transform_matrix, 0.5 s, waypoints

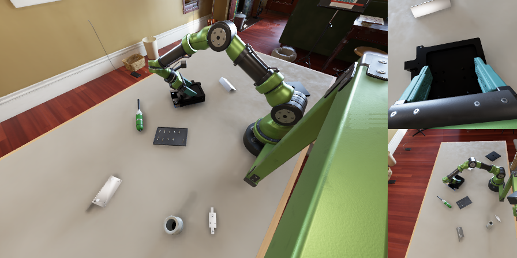R 441 -17 63, -39 -60 -70, -84 55 0, 80. Camera 28 444 537, 38 -45 -81, -76 -65 0
matrix: -0.383 -0.837 -0.390 0.441 -0.583 0.547 -0.601 -0.017 0.716 -0.003 -0.698 0.063; gripper: 0.080

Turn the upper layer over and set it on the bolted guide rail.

matrix: -0.387 -0.836 -0.389 0.442 -0.582 0.549 -0.600 -0.017 0.715 -0.006 -0.699 0.059; gripper: 0.094
